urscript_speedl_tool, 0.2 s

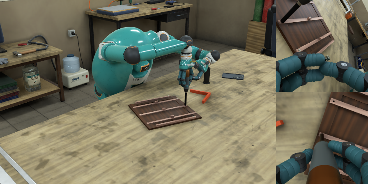R 263 665 1587, 6 100 -6, -72 0 -70, 20, tips 0 -19 145, 12 17 146, -12 19 146. L 298 680 1744, -76 37 -54, -59 -73 34, 0, tips 0 5 129, 12 -4 130, -12 -4 130. Base. Camera 813, 0 41 91, 100 1 0

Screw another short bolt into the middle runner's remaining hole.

speedl(in_tool([-0.011, 0.057, -0.018, 0.43, 0.03, 0.04]), a=5) # right
rq_move(245) # right
set_thumb([0.000, -0.005, 0.003]) # right
set_index([0.000, 0.005, 0.003]) # right
set_middle([0.000, 0.005, 0.003]) # right
speedl(in_tool([0.000, 0.000, 0.000, 0.00, 0.00, 0.00]), a=5) # left
rq_move(255) # left
set_thumb([0.000, 0.000, 0.000]) # left
set_index([0.000, 0.000, 0.000]) # left
set_middle([0.000, 0.000, 0.000]) # left
set_base([0.000, 0.000, 0.00])
